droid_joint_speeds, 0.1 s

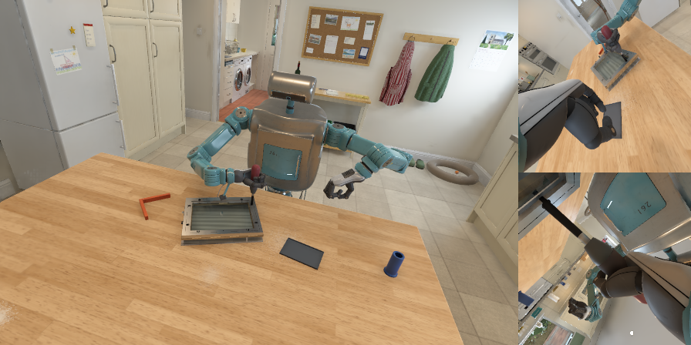R joints 63 32 -49 91 -37 70 16, 493 -1 945, 25 97 2, -97 25 7, 0, tips 35 63 103, 20 36 69, 6 35 69. L joints 98 64 -64 100 111 -79 -33, 522 271 957, 0 1 -100, -34 94 1, 4, tips 18 -33 106, 18 -61 108, 7 -43 74. Torso joints 169. Base. Camera 1406 153 1501, -86 -18 -48, -26 96 10

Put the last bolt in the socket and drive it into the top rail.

[0.00, 0.00, 0.00, 0.00, 0.00, 0.00, 0.00, 1.00, 0.000, 0.000, 0.000, 0.000, 0.000, 0.000, 0.000, 0.000, 0.000, 0.00, 0.00, 0.00, 0.00, 0.00, 0.00, 0.00, 0.95, 0.000, 0.000, 0.000, 0.000, 0.000, 0.000, 0.000, 0.000, 0.000, 0.000, 0.000, 0.000, 0.00]
